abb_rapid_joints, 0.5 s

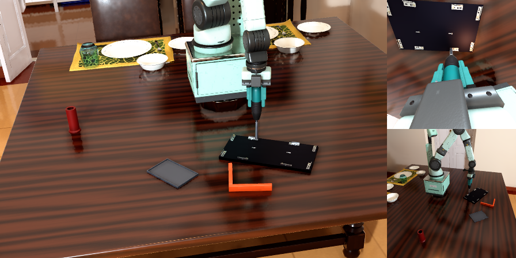R joints -19 31 -6 130 10 20 20, 351 56 158, 0 0 -100, -27 -96 0, 35. Camera 1885 -324 947, -87 9 -49, 14 99 -6
MoveAbsJ [-19.1,31.0,-6.2,129.8,9.7,19.8,20.2], vmax, fine, tool0;
g_MoveTo 35.0;

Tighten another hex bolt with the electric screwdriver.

MoveAbsJ [-19.0,31.5,-6.0,130.0,9.8,19.1,20.2], vmax, fine, tool0;
g_MoveTo 25.2;
